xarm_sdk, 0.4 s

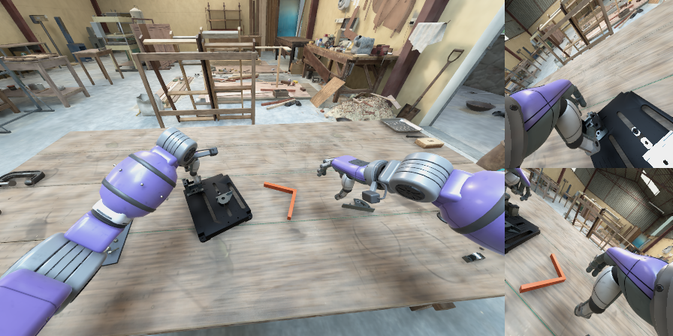R 520 -274 144, 26 5 -97, 93 25 26, 70, tips 15 4 125, 24 89 125, 6 89 126, -10 40 66. L 643 153 98, 1 1 -100, -97 -24 -1, 28, tips 16 -17 107, 16 -77 107, 7 -43 74, -10 -40 66. Base. Head -5 41. Camera 184 -7 516, 75 -7 -65, -9 -100 0
right.set_servo_cartesian([519.8, -274.3, 143.6, 164.9, 0.8, 104.9])
right.set_gripper_position(616)
right.move_thumb(15.1, 4.3, 124.5)
right.move_index(24.0, 89.1, 125.3)
right.move_middle(6.3, 88.8, 125.6)
right.move_ring(-9.9, 40.5, 66.1)
left.set_servo_cartesian([643.1, 153.4, 98.2, -179.6, 0.2, -76.0])
left.set_gripper_position(252)
left.move_thumb(15.9, -16.7, 106.7)
left.move_index(16.1, -77.2, 107.3)
left.move_middle(6.5, -43.2, 73.7)
left.move_ring(-10.2, -40.5, 65.5)
base.move(0.0, 0.0, 0.0)
head.move(-4.9, 40.8)

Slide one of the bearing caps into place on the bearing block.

right.set_gripper_position(621)
right.move_thumb(15.1, 4.1, 124.5)
right.move_index(23.2, 89.5, 125.3)
right.move_middle(6.3, 89.0, 125.6)
right.move_ring(-9.9, 40.7, 65.5)
left.set_servo_cartesian([645.0, 154.2, 77.2, -179.7, 0.2, -76.4])
left.set_gripper_position(251)
left.move_thumb(15.8, -16.7, 106.7)
left.move_index(15.8, -76.4, 107.3)
left.move_middle(6.5, -44.1, 73.2)
left.move_ring(-10.3, -40.8, 65.3)
base.move(0.0, 0.1, 0.0)
